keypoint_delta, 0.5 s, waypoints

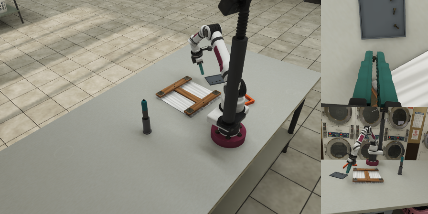R 224 905 1473, 26 95 14, 10 11 -99, 6. Camera 975, -3 62 78, 100 5 0

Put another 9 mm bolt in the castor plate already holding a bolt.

R362505477583439539596433555
